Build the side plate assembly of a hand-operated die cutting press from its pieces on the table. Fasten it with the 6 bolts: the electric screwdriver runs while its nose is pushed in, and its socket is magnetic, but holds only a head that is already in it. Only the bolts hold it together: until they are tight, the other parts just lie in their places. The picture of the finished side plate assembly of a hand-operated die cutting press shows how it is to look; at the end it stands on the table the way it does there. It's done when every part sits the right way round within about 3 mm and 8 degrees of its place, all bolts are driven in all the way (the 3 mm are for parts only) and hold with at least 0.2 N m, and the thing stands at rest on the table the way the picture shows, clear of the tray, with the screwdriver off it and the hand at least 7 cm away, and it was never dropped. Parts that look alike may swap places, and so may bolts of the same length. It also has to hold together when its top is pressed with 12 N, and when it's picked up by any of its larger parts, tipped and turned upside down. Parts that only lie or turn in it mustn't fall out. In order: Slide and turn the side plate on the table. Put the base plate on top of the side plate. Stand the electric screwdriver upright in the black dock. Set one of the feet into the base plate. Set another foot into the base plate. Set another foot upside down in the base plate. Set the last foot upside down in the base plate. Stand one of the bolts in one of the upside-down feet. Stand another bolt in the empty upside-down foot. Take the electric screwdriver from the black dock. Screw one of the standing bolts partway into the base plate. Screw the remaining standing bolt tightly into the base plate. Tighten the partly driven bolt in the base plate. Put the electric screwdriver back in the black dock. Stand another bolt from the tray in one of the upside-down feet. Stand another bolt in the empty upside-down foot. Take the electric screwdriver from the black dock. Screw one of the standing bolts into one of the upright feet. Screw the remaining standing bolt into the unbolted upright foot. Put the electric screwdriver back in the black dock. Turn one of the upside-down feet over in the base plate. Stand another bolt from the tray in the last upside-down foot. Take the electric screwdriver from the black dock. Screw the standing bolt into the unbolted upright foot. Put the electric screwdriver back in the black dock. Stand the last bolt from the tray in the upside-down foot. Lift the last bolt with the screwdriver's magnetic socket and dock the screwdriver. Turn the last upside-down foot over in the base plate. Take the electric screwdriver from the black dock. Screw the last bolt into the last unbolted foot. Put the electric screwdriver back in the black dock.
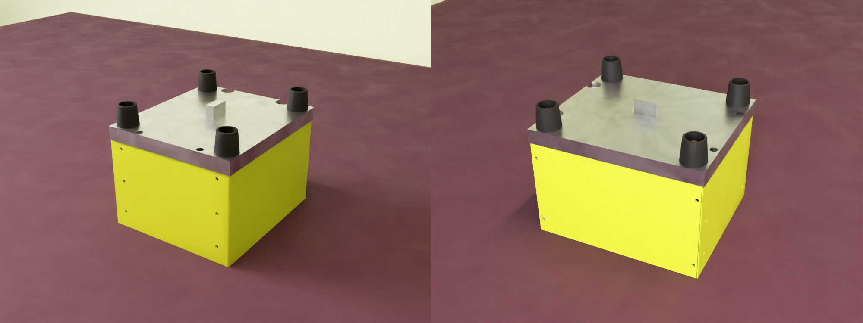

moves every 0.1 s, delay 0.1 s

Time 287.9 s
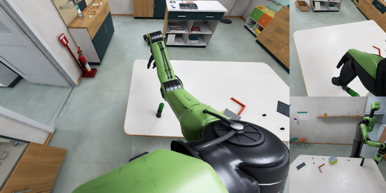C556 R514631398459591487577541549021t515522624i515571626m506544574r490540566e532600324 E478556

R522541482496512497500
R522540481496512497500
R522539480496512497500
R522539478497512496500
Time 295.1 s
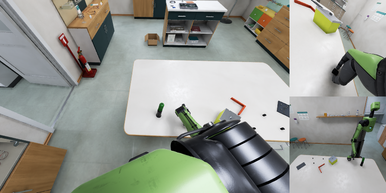C556 R590719321500600499587499451013t515526624i515566626m506544574r490540566e568630272 E478556

Rt500504500i501494500
Rt500504500i500494500
Rt500504500i500494500
Rt500502500i500496499
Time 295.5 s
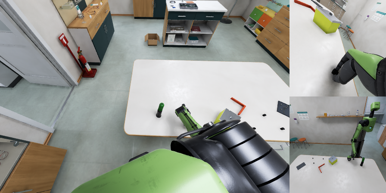C556 R590719321500600499587499451007t515530624i516559626m506544574r490540566e568630272 E478556

Rt501506498i502492497m500500498r500500498
Rt501508497i502491496m500500497r500500497
Rt501509497m500500497r500500497
Rt501511497i501491497m500500497r500500497
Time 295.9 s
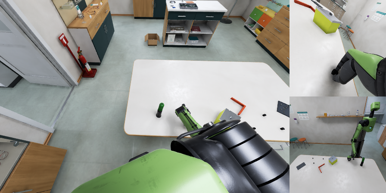C556 R590719321500600499587499451006t515530624i516557626m506544573r490540564e568630272 E478556

Rt501511498m500500497r500500497
Rt501510498m500500497r500500497
Rm500500497r500500497
Rm500500497r500501497
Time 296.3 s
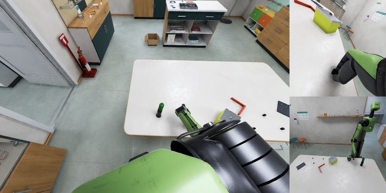C556 R590719321500600499587499451005t515531624i516557626m506544569r490540561e568630272 E478556

Rm500500497r500501497
Rm500500497
Rm500500497r500501498
Rm500501498
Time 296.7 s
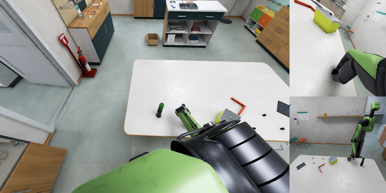C556 R590719321500600499587499451005t515531624i516557626m506544565r490541557e568630272 E478556

Rm500501498r500501499
Rr500501500
hold
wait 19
R500497500
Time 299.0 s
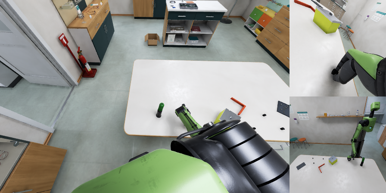C556 R590719321500600499587499451006t515531624i516557626m506545562r490543556e568630272 E478556

R500492500500500499500
R500485501500500498500t502510497
R500481501500498498500
R500482504500495499500
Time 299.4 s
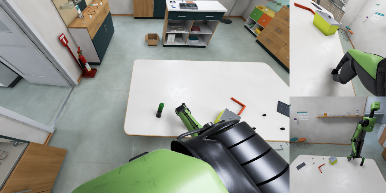C556 R590715321502600499587498451006t515531624i516558626m506545562r490543556e570630271 E478556

R500487508500492501500
R499494512500488504500
R498501516500484505500
R498503516500482506500
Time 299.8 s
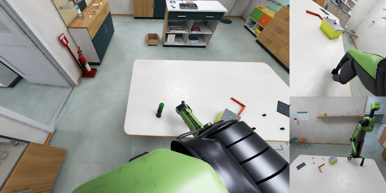C556 R589710325500600499593500464005t515531624i516558626m506545562r490543556e573629269 E478556

R497503516500482505500
R497502516501482505500
R497501516501482504500
R497499515501482503500
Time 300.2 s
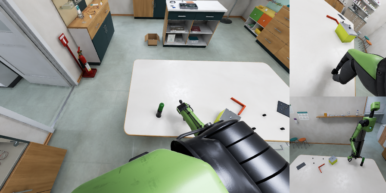C556 R588712332492600499599507490005t515531624i516558626m506545562r490543556e574628269 E478556

R497499515501482503500
R497499515501481502500
R497498515501481502500
R497498515501481501500
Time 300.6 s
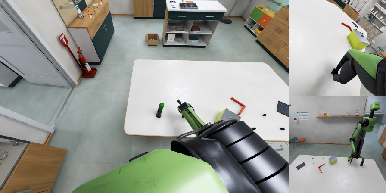C556 R587711339489599497598511518005t515531624i516558626m506545562r490543556e576627269 E478556

R497498514501482500500
R498498514502482500500t500509498
R498497514502482499500
R497496514502481499500
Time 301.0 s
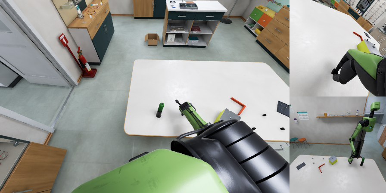C556 R586710345490599496589511544006t515531624i516557626m506545562r490543556e577626269 E478556

R496495515502481498500t501510497
R496494515502482498500
R496494515503482497500
R497494514503482497500t502510498
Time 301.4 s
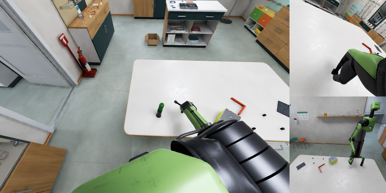C556 R584708352494600496574507567005t515531624i516557626m506545562r490543556e578626270 E478556

R498494512503482496500
R498493512503482496500
R497493512503483495500
R497493512503483495500
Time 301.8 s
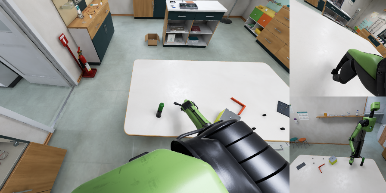C556 R584705358501600500554500584006t515531625i516557626m506545562r490543556e580625270 E478556

R498493511504483495500t501510497
R498492511504483494500
R498492511504483494500
R497492512505483493500
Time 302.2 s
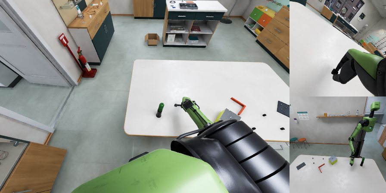C556 R583702363509599506530491595005t515531624i516557626m506545562r490543556e581624270 E478556

R497492512505483493500
R496491512505484493500
R496491511505484492500
R497490511506484492500
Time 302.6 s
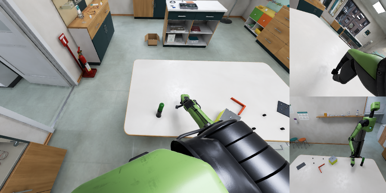C556 R582699368517597517505482598005t515531624i516557626m506545562r490543556e582623271 E478556

R497489512506485492500
R497489511506485491500
R496488511507485491500
R496488511507485491500
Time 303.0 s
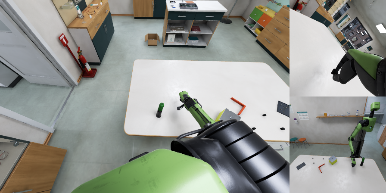C556 R580694374525592530480475595005t515531624i516557626m506545562r490543556e583622271 E478556

R496488511507486490500
R496488510507486490500
R496487509508487490500
R496487508508487490500
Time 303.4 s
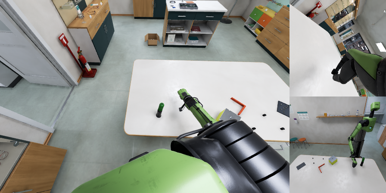C556 R579688379530584545457470585005t515531624i516557626m506545562r490543556e584621272 E478556

R496486507508487490500
R496486507509487489500
R495485508509488489500
R495485508510488489500
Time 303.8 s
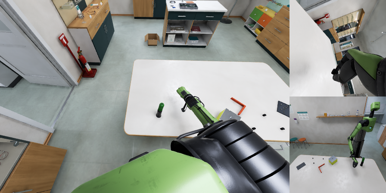C556 R577682383532572561437469571005t515531624i516557626m506545562r490543556e586620272 E478556

R495485508510489489500
R495486506510489489500
R495485506511489489500
R495484505511490489500
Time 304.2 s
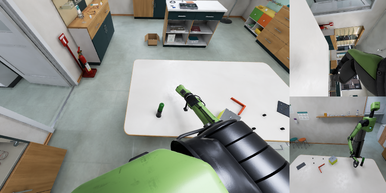C556 R575675386531557576421471554005t515531624i516557626m506545562r490543556e587620273 E478556

R495482505511490489500
R494482505511491489500
R494482504512491489500
R494482504513491489500
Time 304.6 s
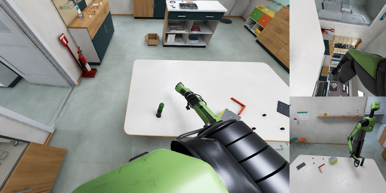C556 R572667389528538588410478538005t515531624i516557626m506545562r490543556e588619273 E478556

R494483503513492489500
R494483502513492489500
R494482500513493489500
R494483499513493489500
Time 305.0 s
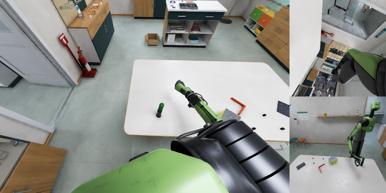C556 R570658390521516597403488523005t515531624i516557626m506545562r490543556e588618274 E478556

R494484498512494490500
R495488498509496493500
R496491499506497496500
R498496499503498498500
